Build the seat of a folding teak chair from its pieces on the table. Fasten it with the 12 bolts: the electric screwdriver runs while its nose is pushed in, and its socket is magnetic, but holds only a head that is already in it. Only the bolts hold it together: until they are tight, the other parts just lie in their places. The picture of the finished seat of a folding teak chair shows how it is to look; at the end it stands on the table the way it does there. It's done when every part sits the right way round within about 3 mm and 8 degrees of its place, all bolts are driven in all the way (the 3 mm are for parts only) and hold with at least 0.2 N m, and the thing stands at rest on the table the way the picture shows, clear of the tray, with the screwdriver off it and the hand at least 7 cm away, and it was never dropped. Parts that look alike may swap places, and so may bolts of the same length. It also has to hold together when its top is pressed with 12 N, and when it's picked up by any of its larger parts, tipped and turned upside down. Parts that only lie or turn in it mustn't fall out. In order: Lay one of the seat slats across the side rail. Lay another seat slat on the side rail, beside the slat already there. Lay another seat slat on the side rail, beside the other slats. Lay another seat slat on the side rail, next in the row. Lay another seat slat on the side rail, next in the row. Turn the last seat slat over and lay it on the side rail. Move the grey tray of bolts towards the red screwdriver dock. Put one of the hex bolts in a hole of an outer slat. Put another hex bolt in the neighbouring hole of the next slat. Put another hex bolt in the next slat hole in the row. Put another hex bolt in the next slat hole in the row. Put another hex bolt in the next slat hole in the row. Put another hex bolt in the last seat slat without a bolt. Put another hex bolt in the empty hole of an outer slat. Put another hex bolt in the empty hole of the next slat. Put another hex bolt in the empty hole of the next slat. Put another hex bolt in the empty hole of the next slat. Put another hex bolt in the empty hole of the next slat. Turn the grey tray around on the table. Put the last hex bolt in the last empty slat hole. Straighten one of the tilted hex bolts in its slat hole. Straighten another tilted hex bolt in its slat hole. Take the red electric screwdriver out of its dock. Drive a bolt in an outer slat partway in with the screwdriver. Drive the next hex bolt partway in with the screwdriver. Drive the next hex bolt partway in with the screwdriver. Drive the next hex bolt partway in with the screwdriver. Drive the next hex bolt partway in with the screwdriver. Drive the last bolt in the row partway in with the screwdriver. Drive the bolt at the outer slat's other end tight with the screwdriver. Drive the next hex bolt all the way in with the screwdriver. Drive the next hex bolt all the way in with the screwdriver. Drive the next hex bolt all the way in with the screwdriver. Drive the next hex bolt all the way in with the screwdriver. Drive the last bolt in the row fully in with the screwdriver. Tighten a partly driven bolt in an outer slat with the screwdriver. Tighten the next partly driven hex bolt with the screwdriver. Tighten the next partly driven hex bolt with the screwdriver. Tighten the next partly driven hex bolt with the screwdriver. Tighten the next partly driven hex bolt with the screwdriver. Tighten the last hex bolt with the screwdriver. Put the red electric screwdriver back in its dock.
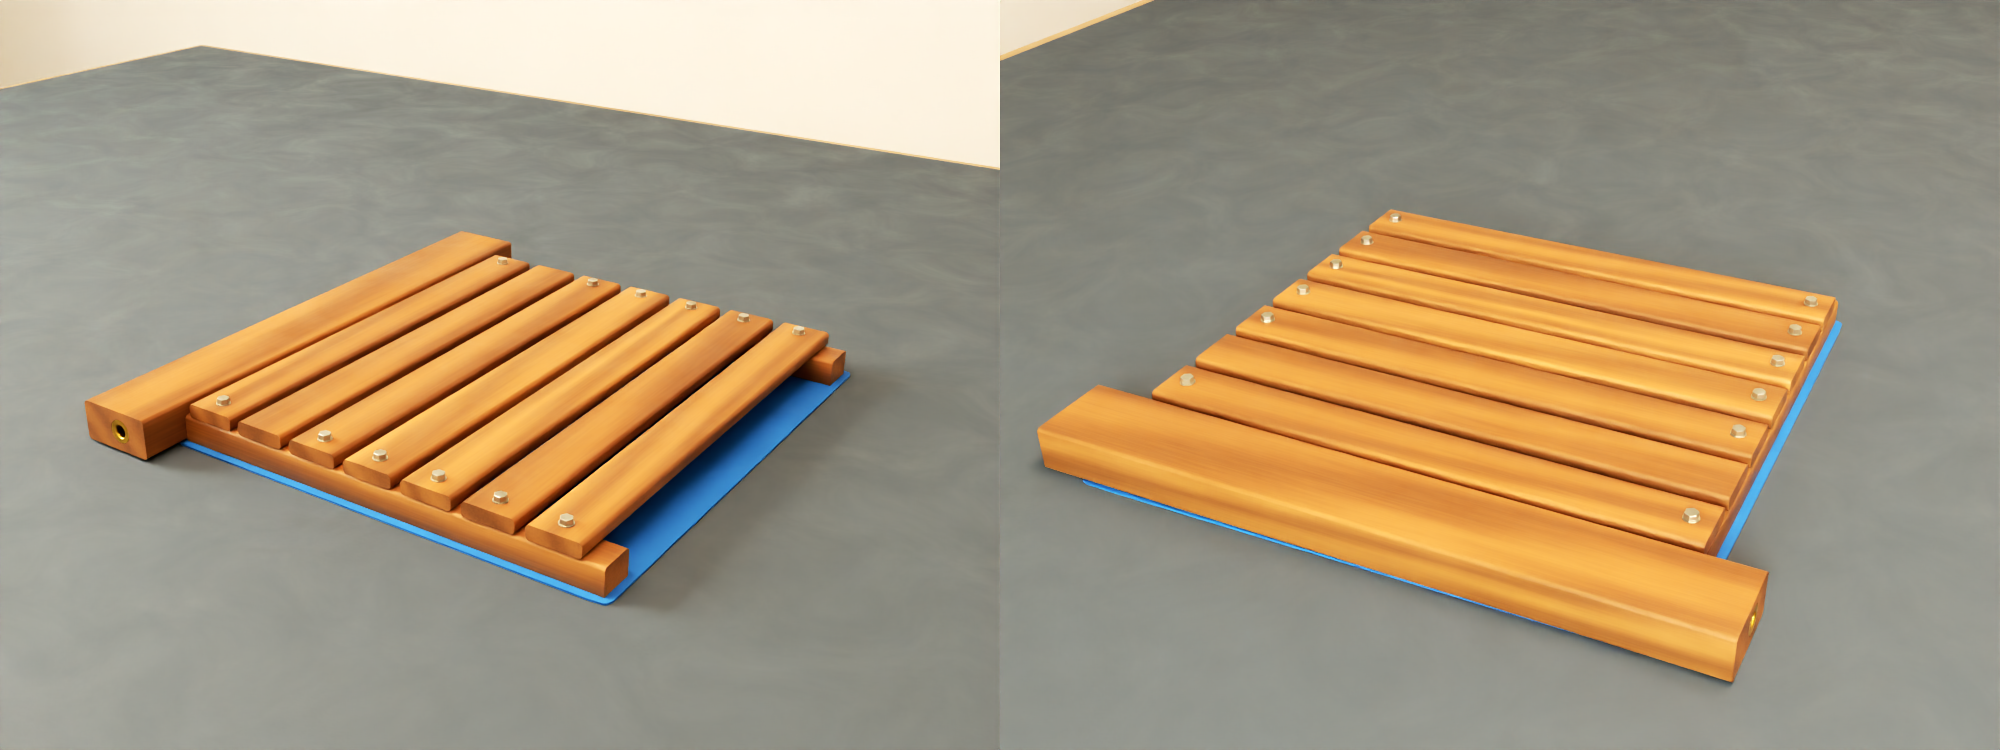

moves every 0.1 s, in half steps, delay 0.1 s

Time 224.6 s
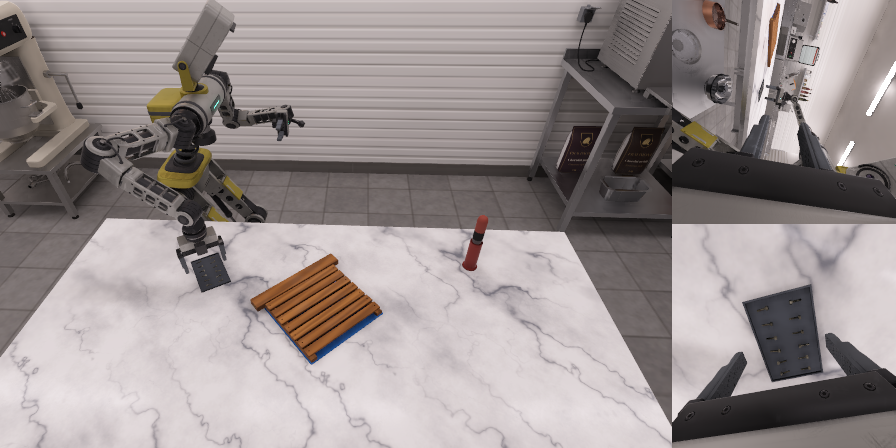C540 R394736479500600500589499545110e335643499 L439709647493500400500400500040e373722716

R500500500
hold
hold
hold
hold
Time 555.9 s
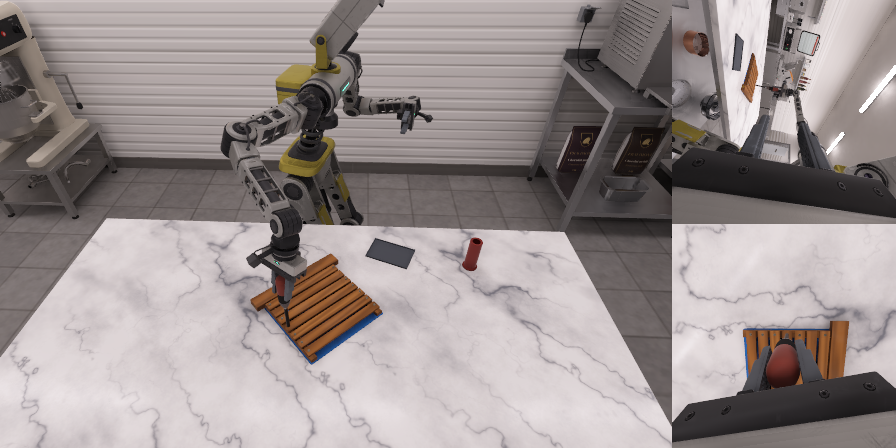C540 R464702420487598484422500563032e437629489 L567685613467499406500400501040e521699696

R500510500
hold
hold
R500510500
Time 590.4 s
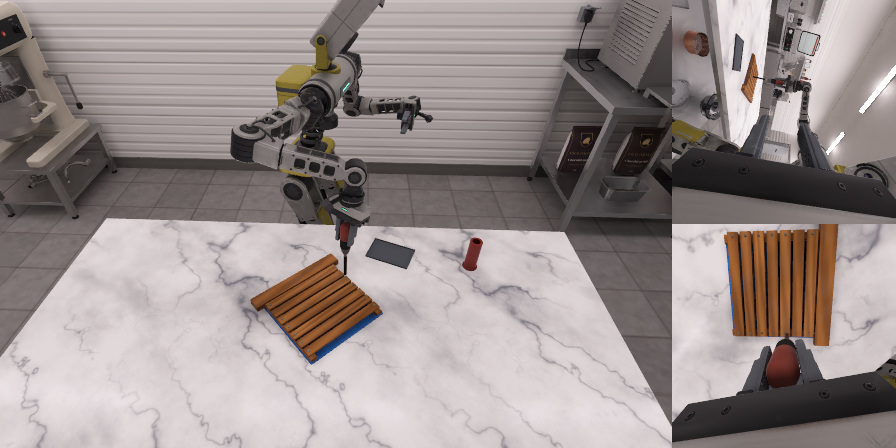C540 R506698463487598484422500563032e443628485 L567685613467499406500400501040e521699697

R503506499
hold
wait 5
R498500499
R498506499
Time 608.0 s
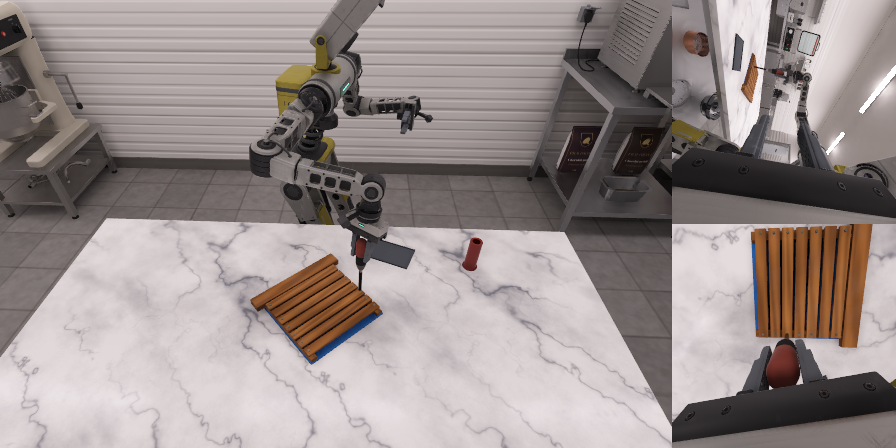C540 R516700450487598484422500563032e455636479 L567685613467499406500400501040e521699697

R499506502
R499504502
R499502502
R499502502
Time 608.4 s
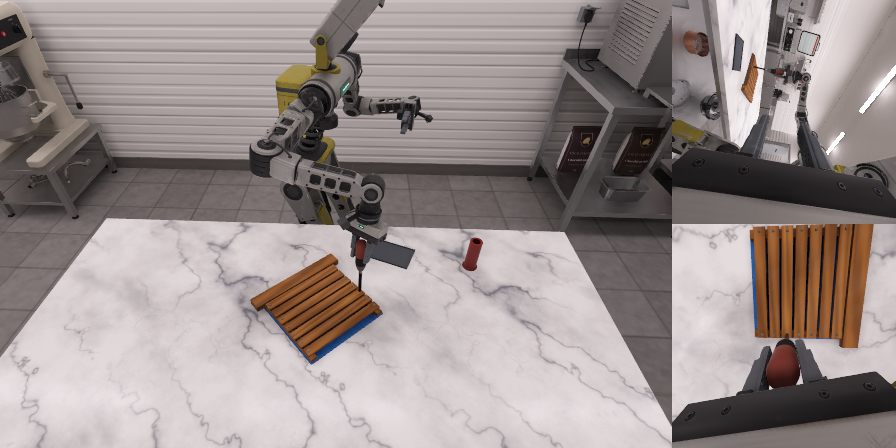C540 R516701450487598484422500563032e455636479 L567685613467499406500400501040e521699696

hold
hold
hold
hold
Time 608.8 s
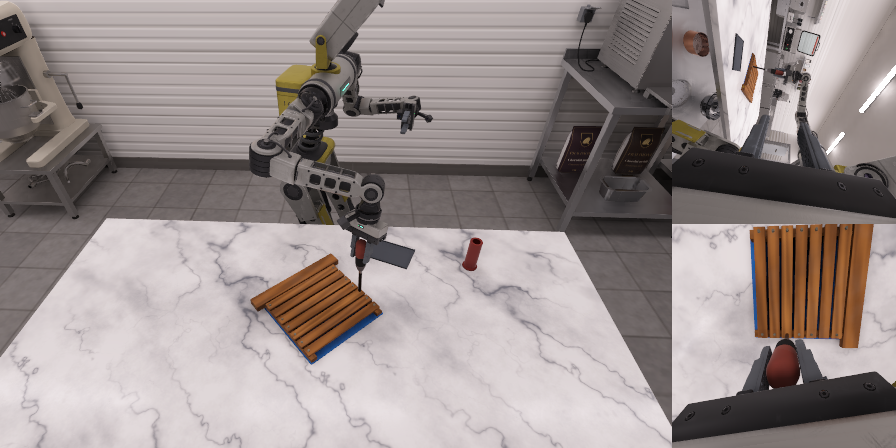C540 R516701450487598484422500563032e455636479 L567685613467499406500400501040e521699696

hold
hold
hold
R500506500
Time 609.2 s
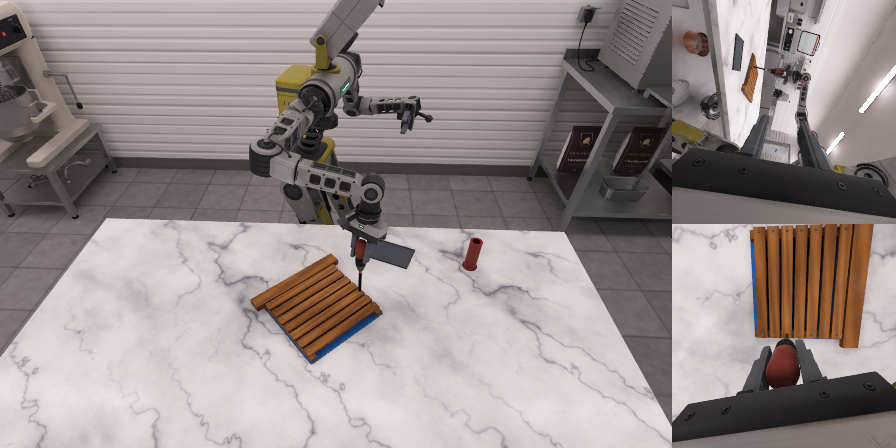C540 R516701450487598484422500563032e455636479 L567685613467499406500400501040e521699696

hold
R500508500
hold
R500508500
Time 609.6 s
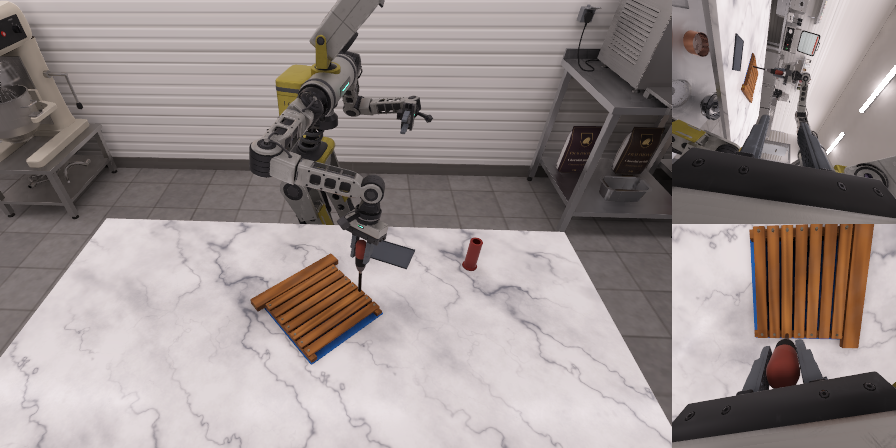C540 R516702450487598484422500563032e455636479 L567685613467499406500400501040e521699696

R498508499
hold
R499508502
hold
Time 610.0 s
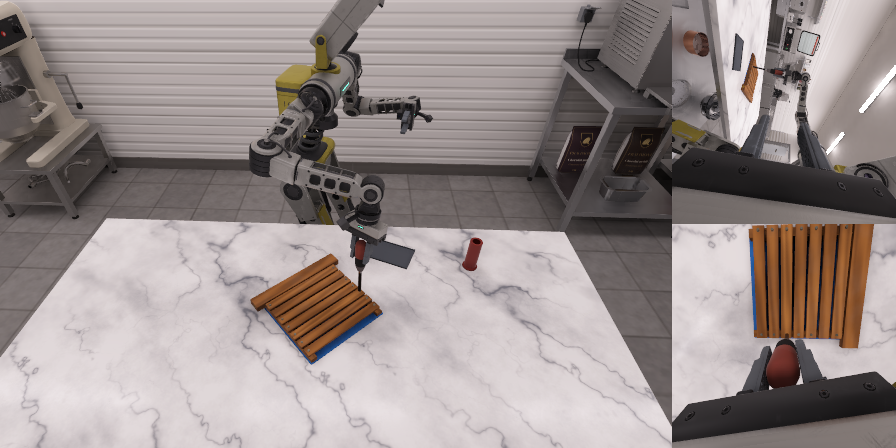C540 R516702450487598484422500563032e455636479 L567685613467499406500400501040e521699696

hold
R496510500
R499510502
hold
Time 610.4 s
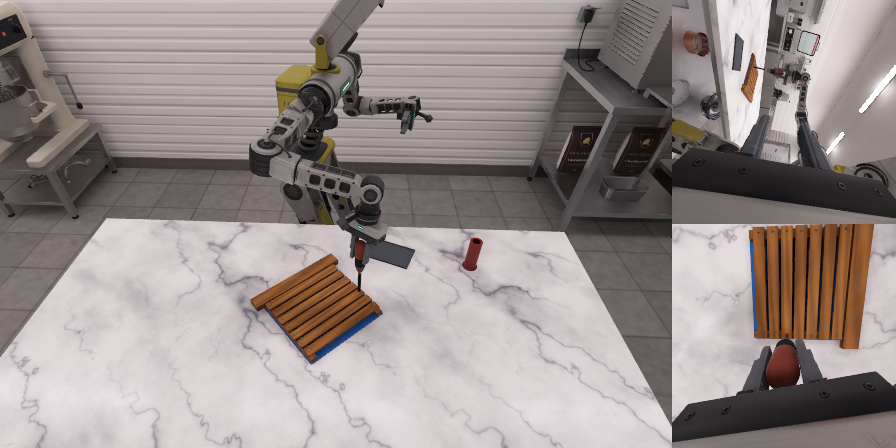C540 R515702450487598484422500563032e455636479 L567685613467499406500400501040e521699696

hold
R494510498
hold
hold
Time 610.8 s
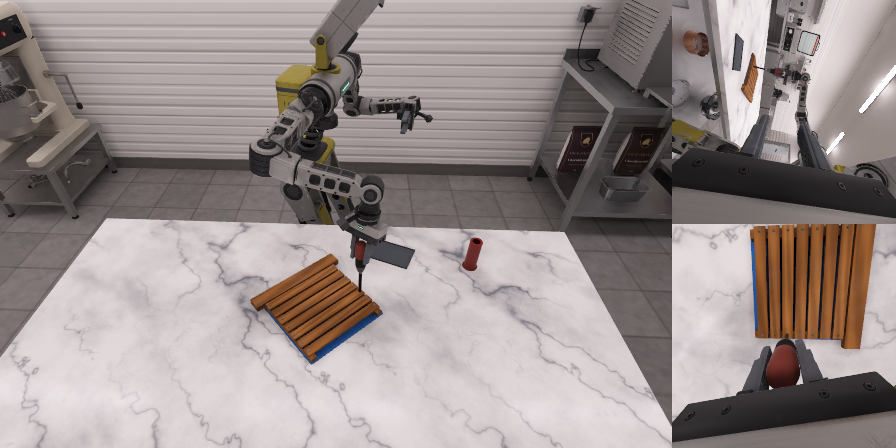C540 R515702450487598483422500563032e454636480 L567685613467499406500400501040e521699696

R503510499
hold
hold
hold
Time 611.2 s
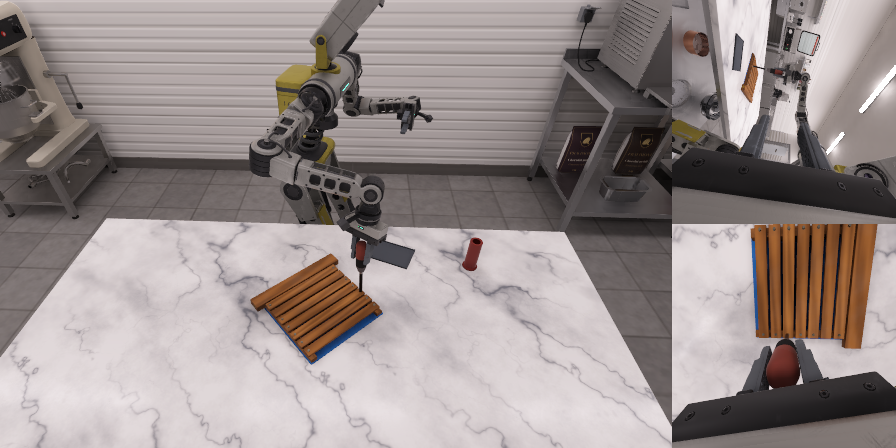C540 R516702450488598483422501563032e455636479 L567685613467499406500400501040e521699696

hold
R501508498
hold
hold
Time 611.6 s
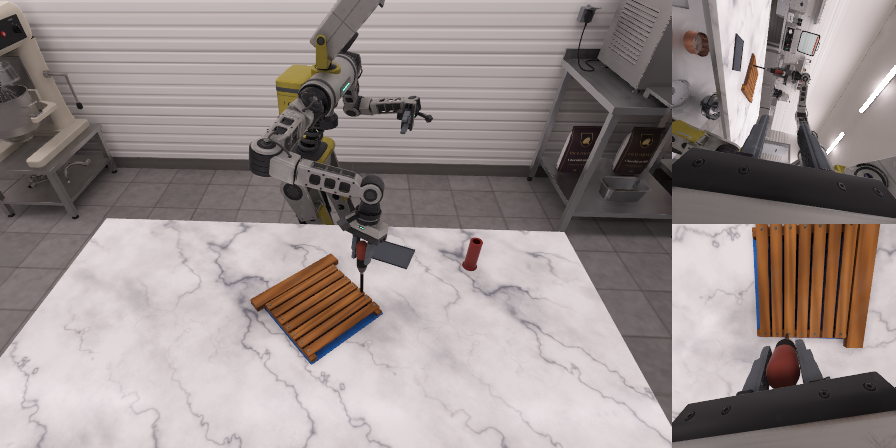C540 R516702449489598482422503563032e454636480 L567685613467499406500400501040e521699696

R499510508
hold
hold
R501508507
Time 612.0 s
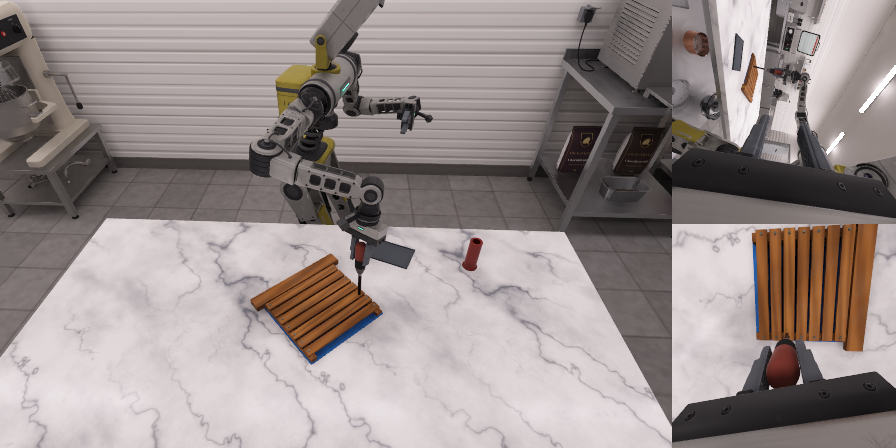C540 R515703449487597481422502563032e454636479 L567685613467499406500400501040e521699696

hold
hold
hold
hold
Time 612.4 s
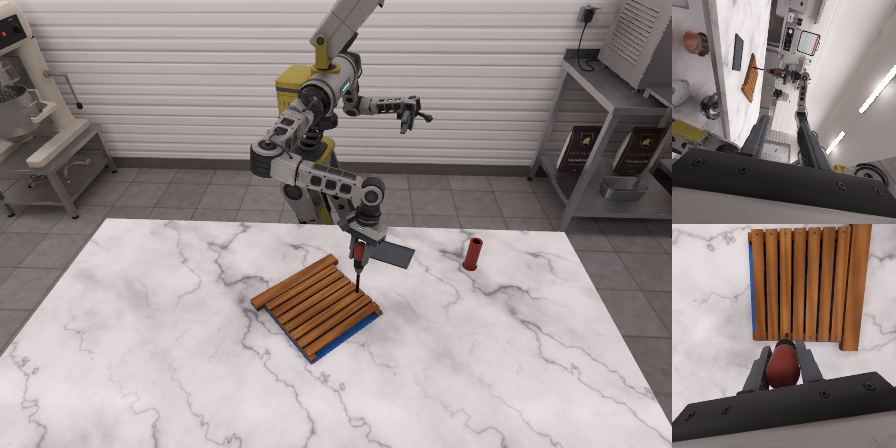C540 R515703451485598484422498563032e455637479 L567685613467499406500400501040e521699696

hold
R499508493
hold
hold
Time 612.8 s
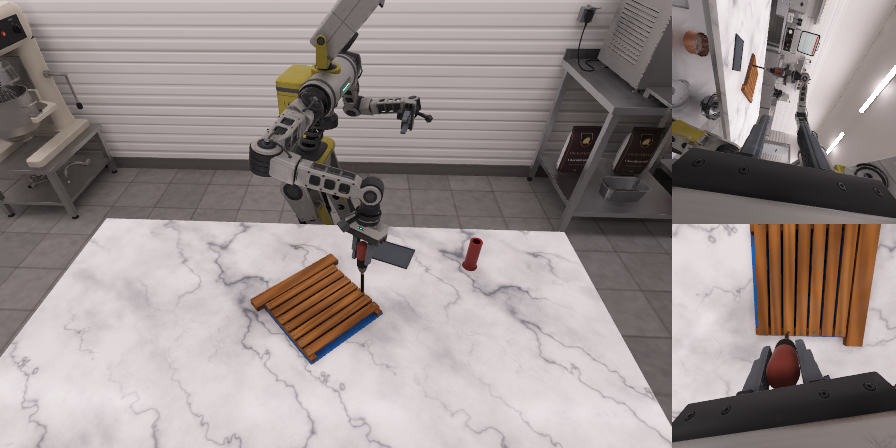C540 R517703450490598483422503563032e454636480 L567685613467499406500400501040e521699697

R493510506
hold
R507510503
R507508499
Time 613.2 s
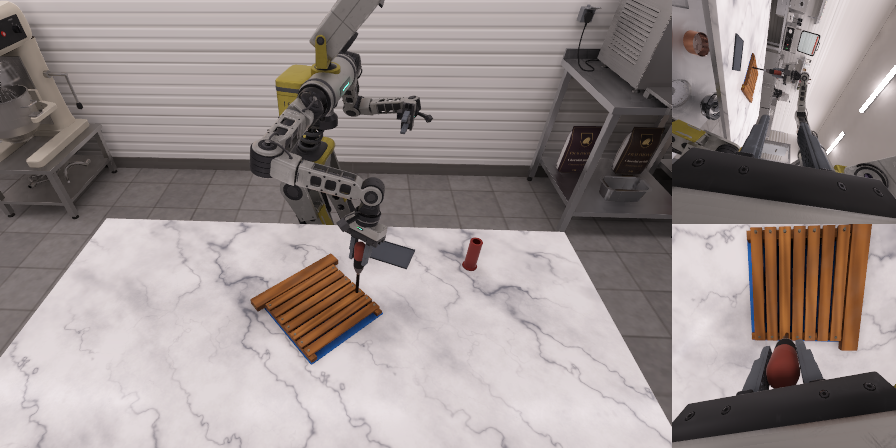C540 R515704451485598485422498563032e455636479 L567685613467499406500400501040e521699696

hold
hold
hold
hold
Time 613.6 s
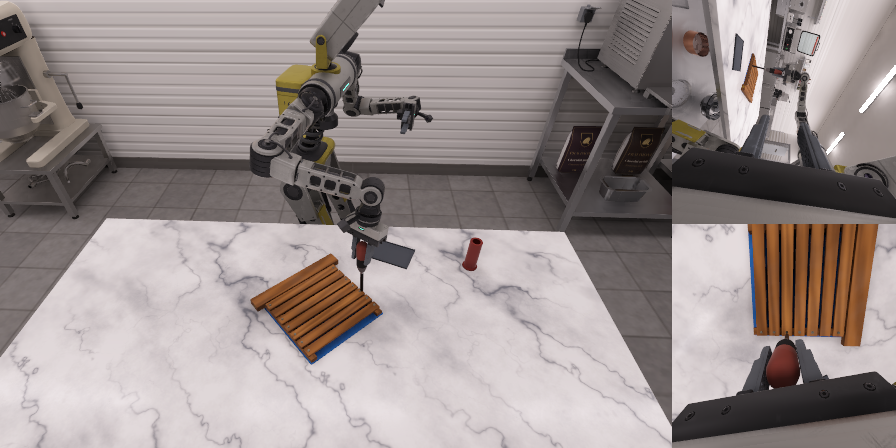C540 R517704451489598485422501563032e455636479 L567685613467499406500400501040e521699697

hold
hold
hold
R501512509
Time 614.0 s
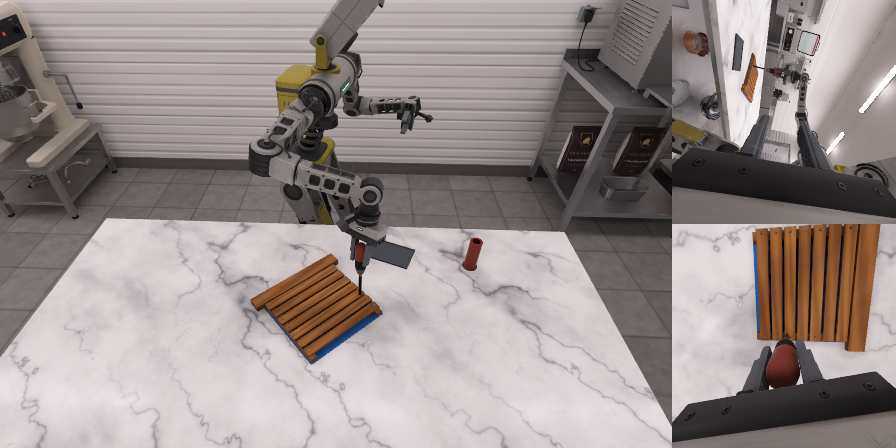C540 R515704449487597481423502563032e454636480 L567685613467499406500400501040e522699696

hold
hold
hold
hold
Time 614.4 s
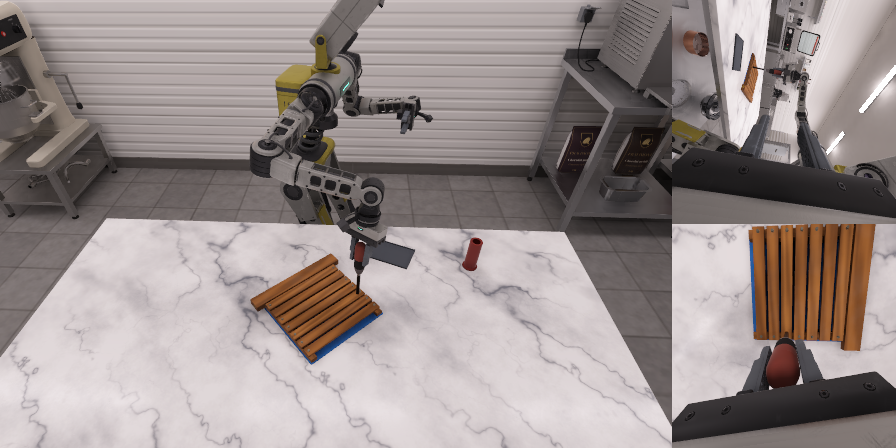C540 R515704450486598483422500563032e455636479 L567685613467499406500400501040e521699696

hold
hold
hold
hold
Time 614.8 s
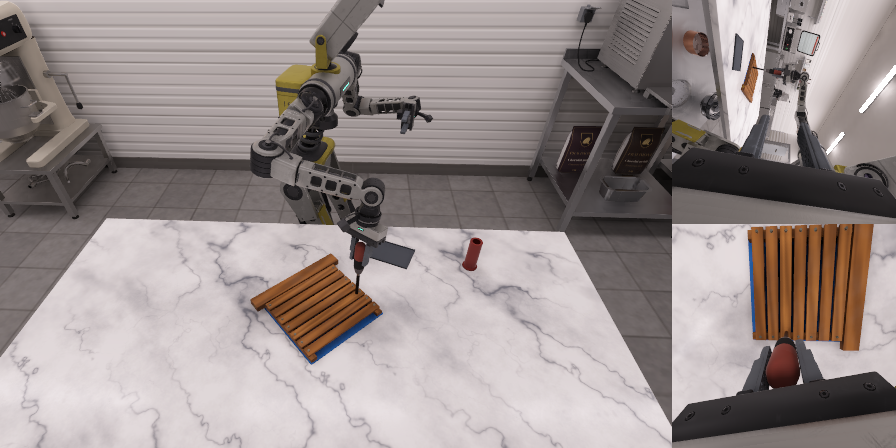C540 R515704450485598484422499563032e455637479 L567685613467499406500400501040e521699696

R504510500
hold
hold
hold
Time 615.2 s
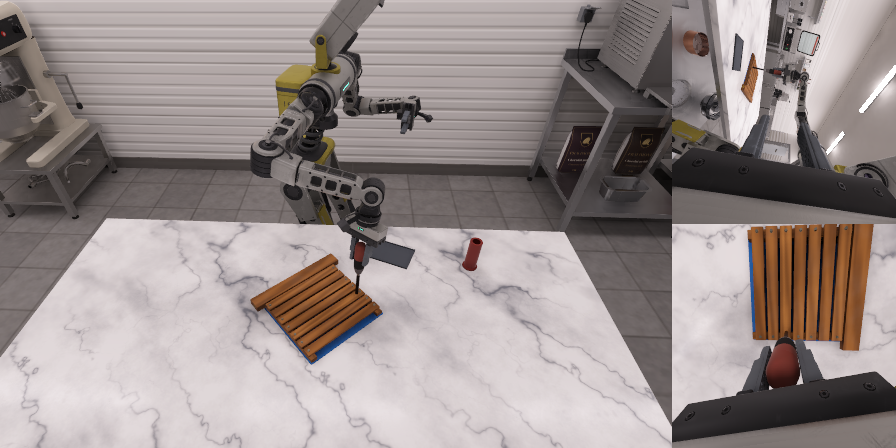C540 R515704450485598484422499563032e455637479 L567685613467499406500400501040e521699696

hold
hold
hold
hold
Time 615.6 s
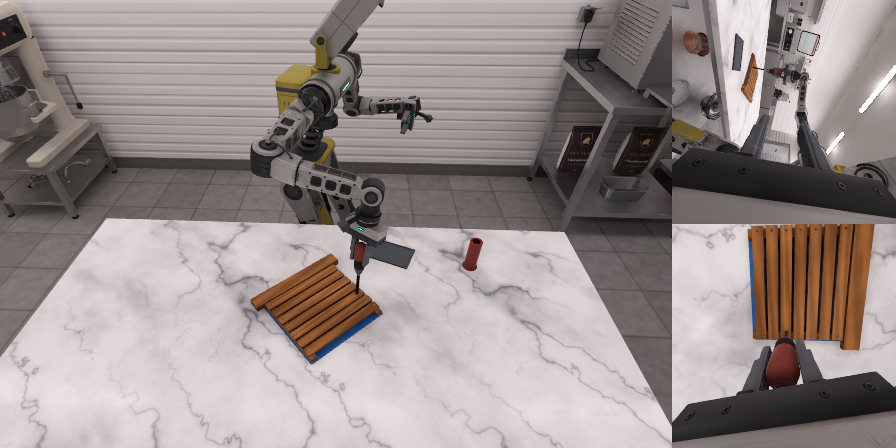C540 R515704450486598484422499563032e455637479 L567685613467499406500400501040e521699696

hold
hold
R503508499
hold
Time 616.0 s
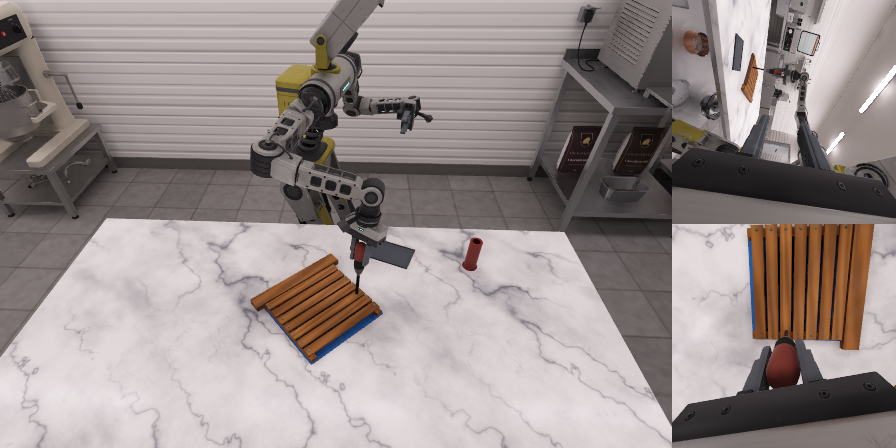C540 R515704450486598484422499563032e455637479 L567685613467499406500400501040e521699696

R503508499
hold
R503510499
R503508499
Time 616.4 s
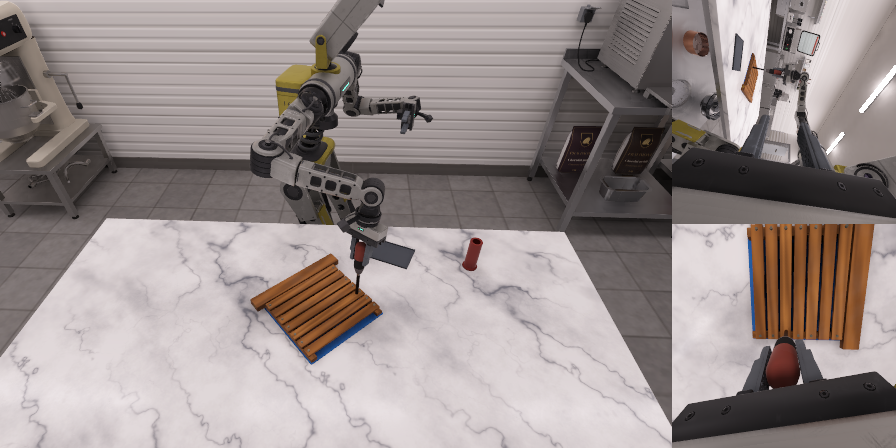C540 R515704450486598484422499563032e455637479 L567685613467499406500400501040e521699696

hold
R501510498
hold
hold
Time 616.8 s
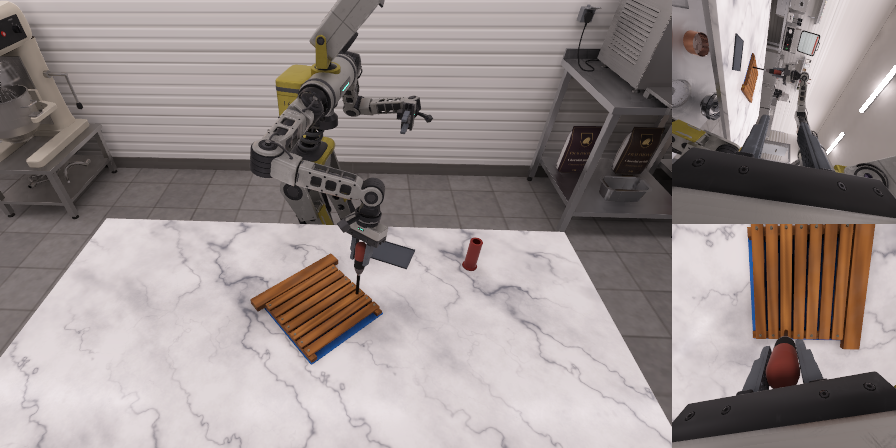C540 R515704450486598484422499563032e455637479 L567685613467499406500400501040e521699696

hold
hold
hold
hold
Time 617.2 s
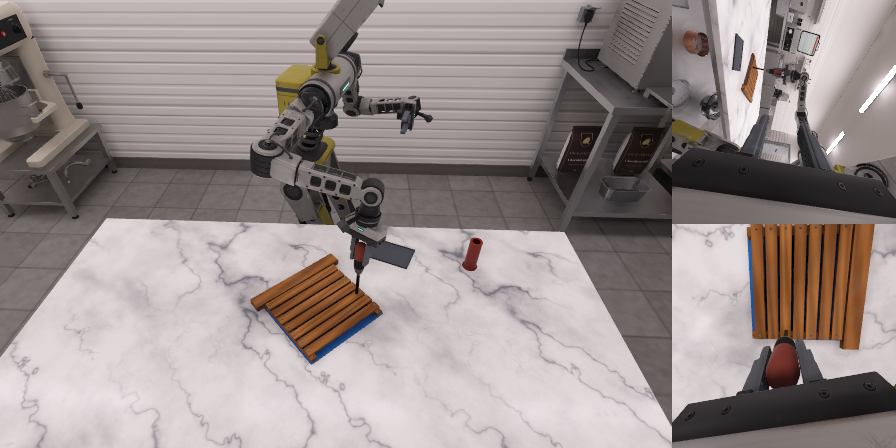C540 R515704450486598484422499563032e455636479 L567685613467499406500400501040e521699696

hold
hold
R503508499
hold
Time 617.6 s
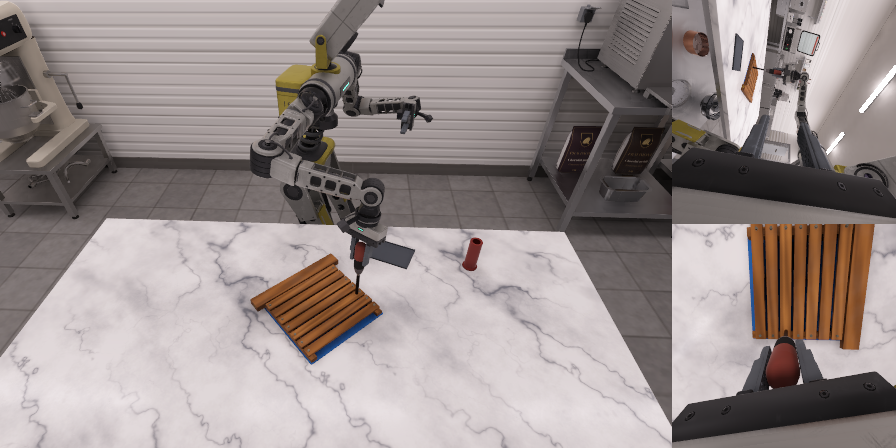C540 R515704450486598484422499563032e455636479 L567685613467499406500400501040e521699696

hold
hold
hold
hold
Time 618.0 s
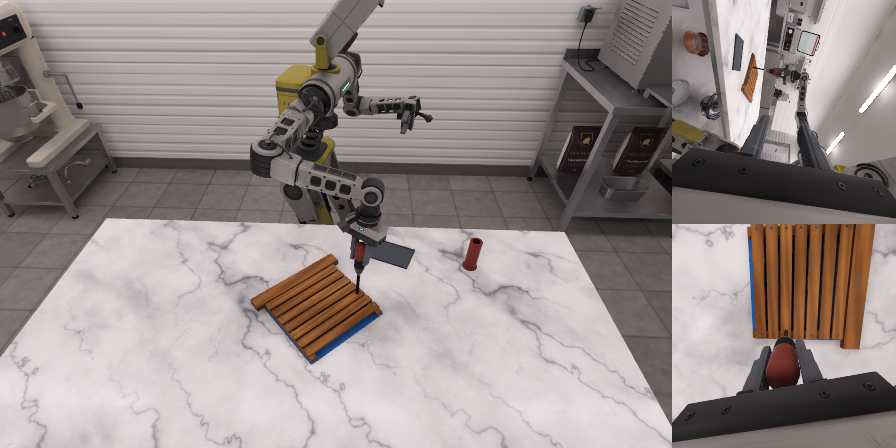C540 R515704451486598484422499563032e455636479 L567685613467499406500400501040e521699696

hold
hold
R501510498
hold
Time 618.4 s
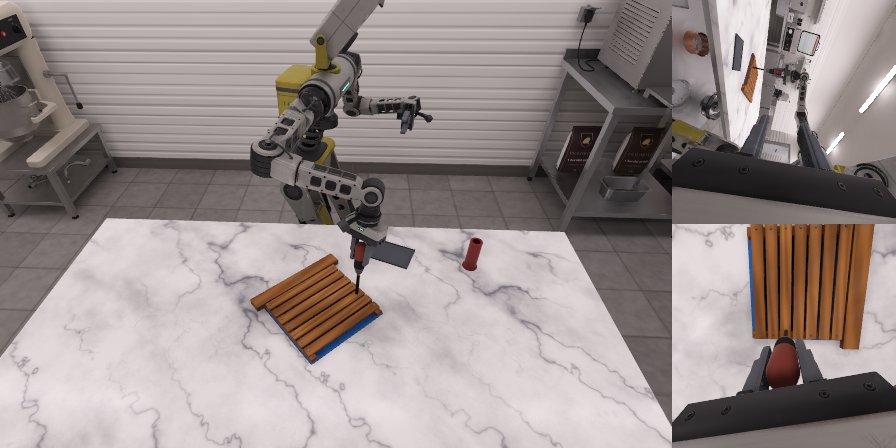C540 R516704450486598484422499563032e455637479 L567685613467499406500400501040e521699696

hold
R501512498
hold
hold
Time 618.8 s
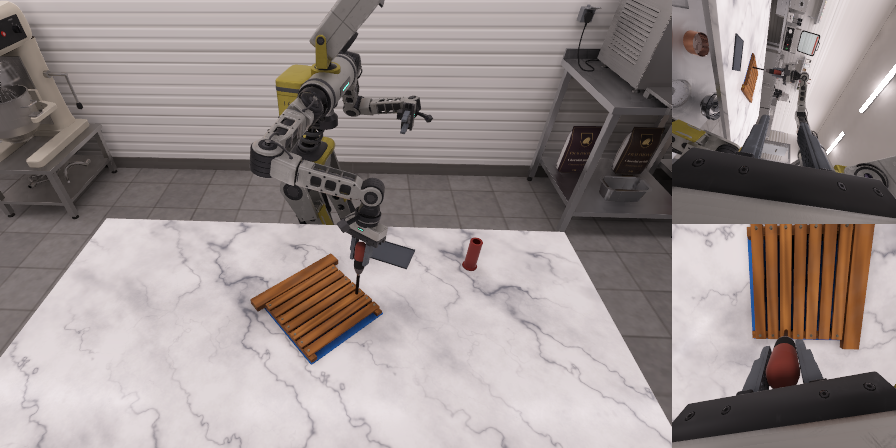C540 R515704451486598484422499563032e455636479 L567685613467499406500400501040e521699696

hold
hold
hold
R501510498
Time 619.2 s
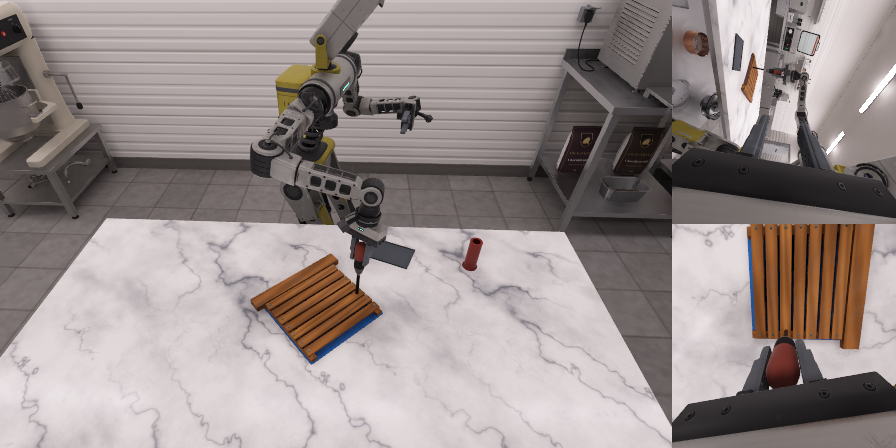C540 R515704451486598484422499563032e455636479 L567685613467499406500400501040e521699696

hold
hold
hold
R501508498
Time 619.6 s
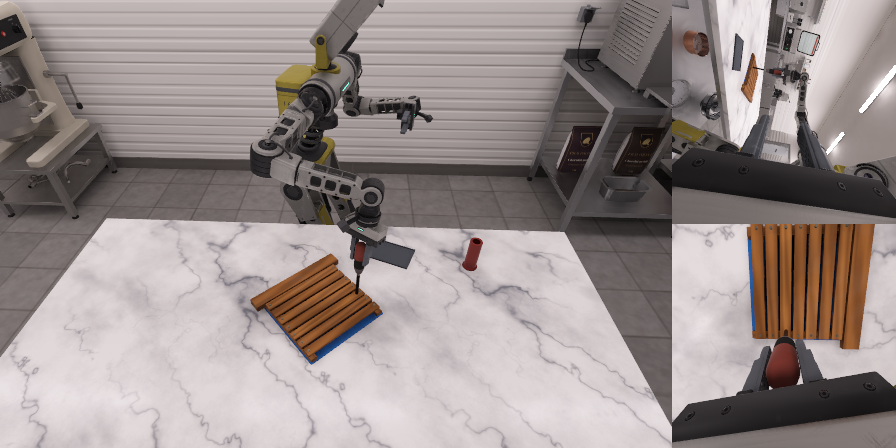C540 R515704451487598484422499563032e455636479 L567685613467499406500400501040e521699696

hold
hold
hold
hold
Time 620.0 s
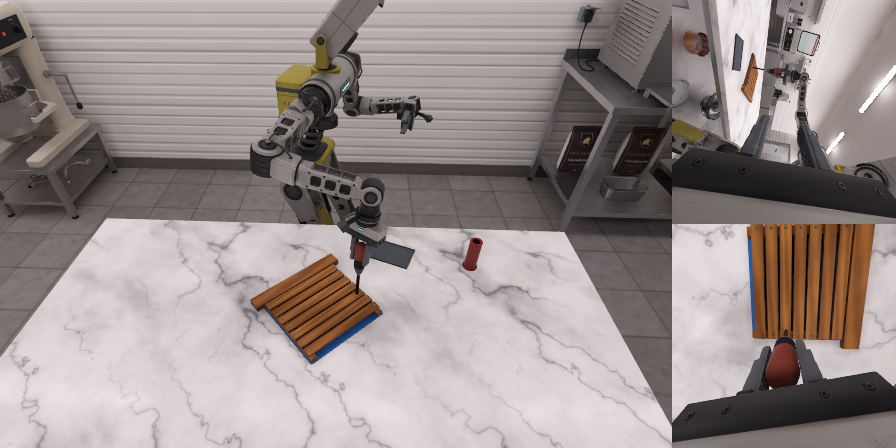C540 R515704451487598484422499563032e455636479 L567685613467499406500400501040e521699696

hold
hold
hold
hold
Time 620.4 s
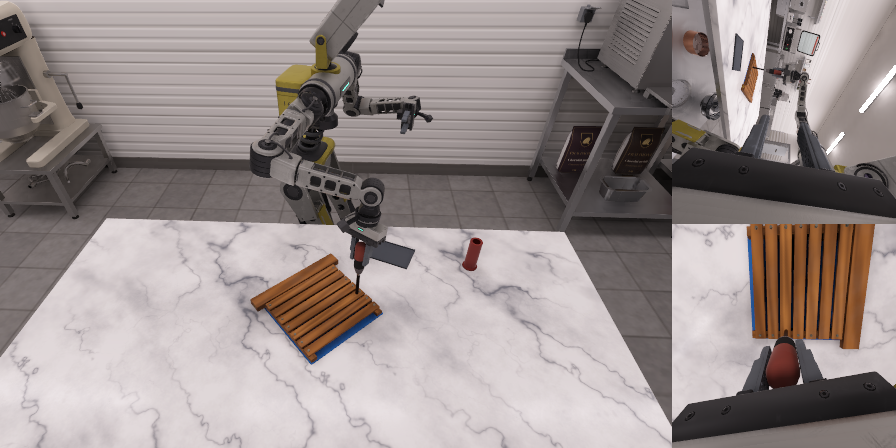C540 R515704451487598484422499563032e455636479 L567685613467499406500400501040e521699696

hold
hold
hold
hold
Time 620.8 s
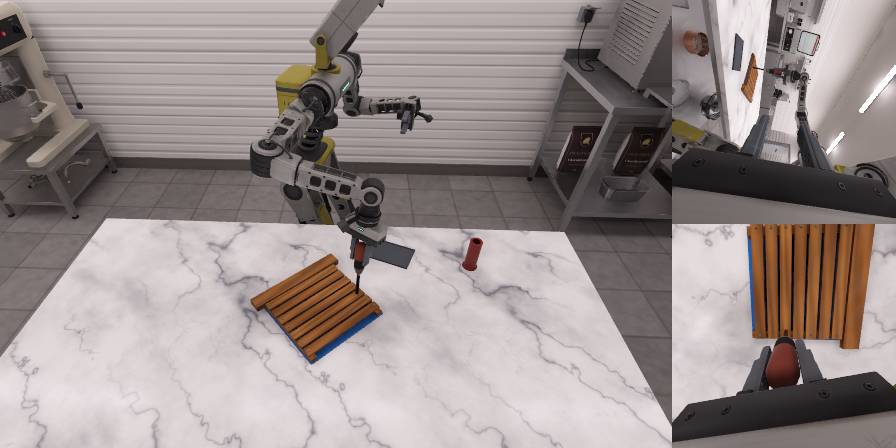C540 R515704450486598484422499563032e455636479 L567685613467499406500400501040e521699696

hold
hold
hold
hold
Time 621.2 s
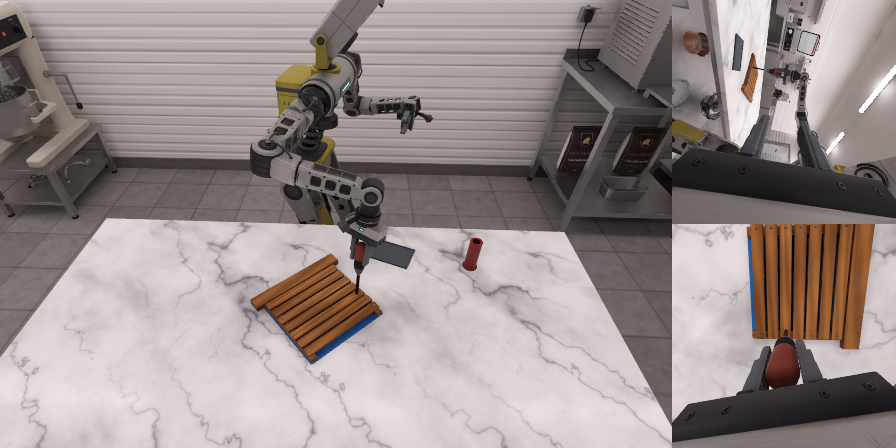C540 R515704451487598484422499563032e455636479 L567685613467499406500400501040e521699696

hold
hold
hold
hold
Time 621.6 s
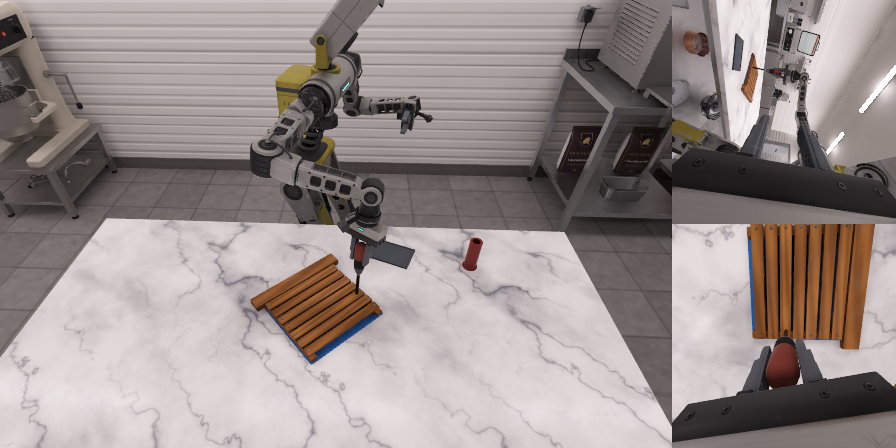C540 R515704451487598484422499563032e455636479 L567685613467499406500400501040e521699696

hold
hold
hold
hold
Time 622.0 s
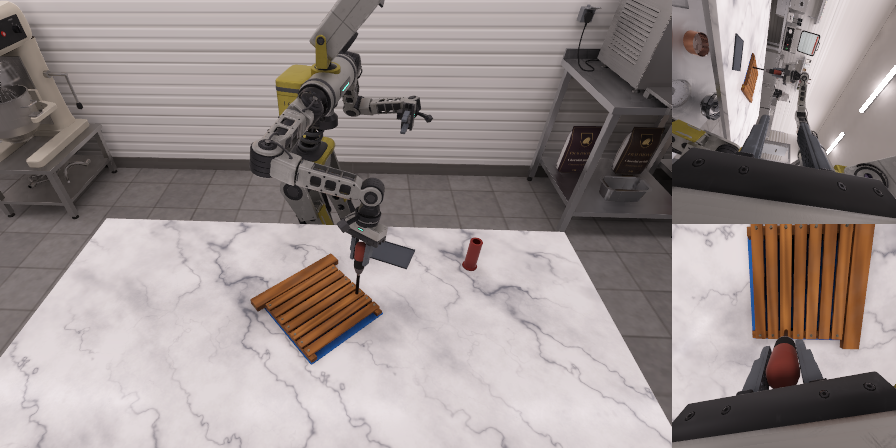C540 R515704451487598484422499563032e455636479 L567685613467499406500400501040e521699696

hold
hold
hold
hold
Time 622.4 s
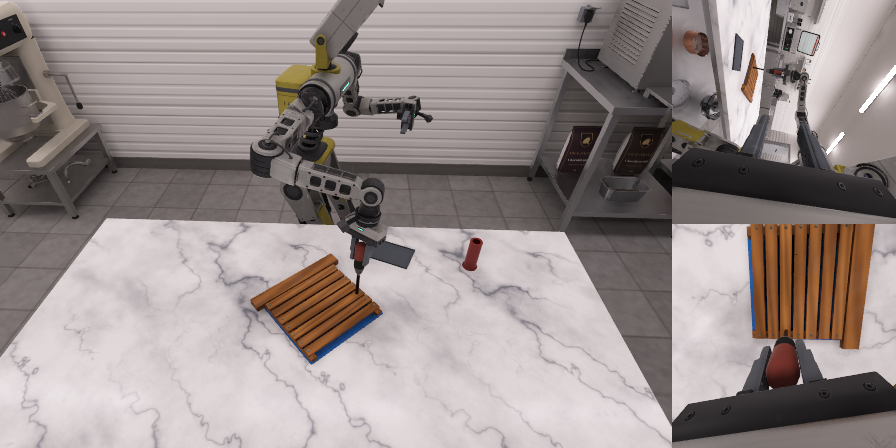C540 R515704451487598484422499563032e455636479 L567685613467499406500400501040e521699696

hold
hold
hold
hold
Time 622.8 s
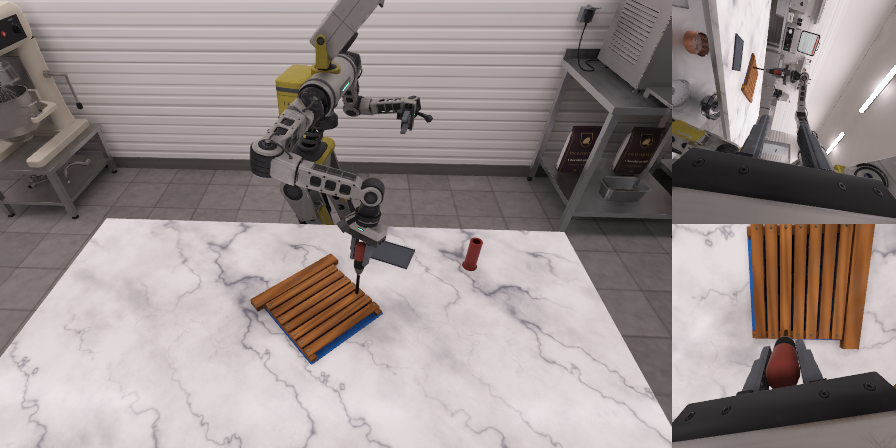C540 R515704451487598484422499563032e455636479 L567685613467499406500400501040e521699696

hold
R502504496
R502496496
R502490496
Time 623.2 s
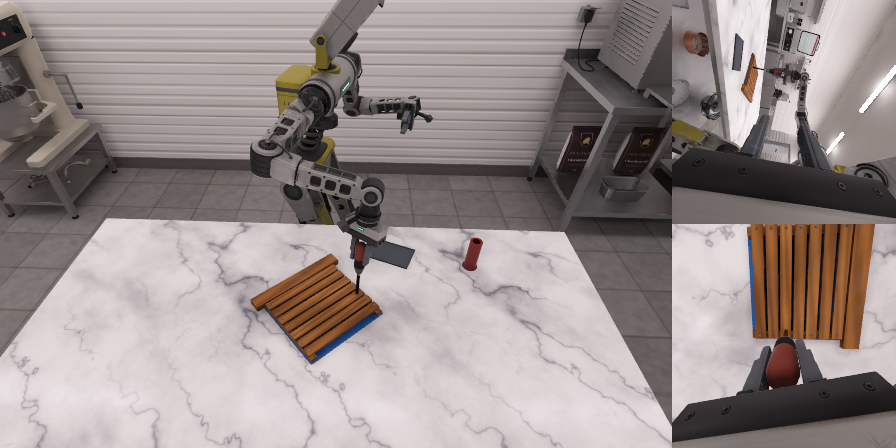C540 R516704450487598484422499563032e455636479 L567685613467499406500400501040e521699696

R502486496
R501480498
R500474500
R500480500
